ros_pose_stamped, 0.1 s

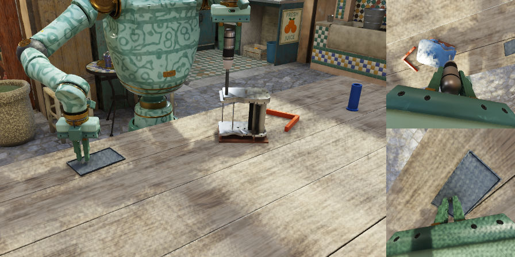R 435 -472 26, -5 3 -100, 54 84 0, 12. L 535 -11 318, 1 -1 -100, -49 -87 0, 35. Base. Camera 1397 -736 553, -75 51 -42, 57 82 0
right_pose: {position: {x: 0.4348, y: -0.4720, z: 0.0263}, orientation: {x: -0.283, y: -0.959, z: -0.006, w: 0.026}}
right_gripper: {position: 0.0119}
left_pose: {position: {x: 0.5353, y: -0.0111, z: 0.3182}, orientation: {x: 0.968, y: -0.253, z: 0.004, w: 0.003}}
left_gripper: {position: 0.0350}
base: {forward: 0.0000, left: 0.0000, turn_left: 0.000}

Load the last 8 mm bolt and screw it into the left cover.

right_pose: {position: {x: 0.4306, y: -0.4697, z: 0.0246}, orientation: {x: -0.287, y: -0.957, z: -0.010, w: 0.039}}
right_gripper: {position: 0.0104}
left_pose: {position: {x: 0.5358, y: -0.0107, z: 0.3140}, orientation: {x: 0.967, y: -0.253, z: 0.001, w: 0.002}}
left_gripper: {position: 0.0004}
